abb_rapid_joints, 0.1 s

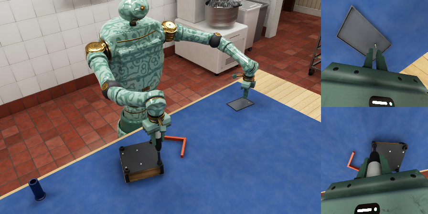R joints 84 17 -43 45 99 -135 -109, 651 -259 216, 0 0 -100, -8 -100 0, 30. L joints 71 59 -78 63 108 -88 50, 517 511 48, 0 0 -100, -37 93 0, 11. Torso joints 300. Base. Camera 1365 -722 1008, -67 46 -59, 59 81 -5
T_ROB_R: MoveAbsJ [83.8,16.9,-43.3,44.6,99.0,-135.3,-109.4], vmax, fine, tool0;
T_ROB_R: g_MoveTo 29.9;
T_ROB_L: MoveAbsJ [71.4,59.4,-77.6,62.8,108.4,-87.5,50.1], vmax, fine, tool0;
T_ROB_L: g_MoveTo 11.0;
Set_torso [300.1];
Set_base [0.0,0.0,0.0];

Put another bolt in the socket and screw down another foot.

T_ROB_R: MoveAbsJ [83.3,16.9,-43.4,44.4,98.0,-134.3,-110.2], vmax, fine, tool0;
T_ROB_R: g_MoveTo 0.1;
T_ROB_L: MoveAbsJ [71.4,59.3,-77.6,62.5,108.4,-87.5,50.5], vmax, fine, tool0;
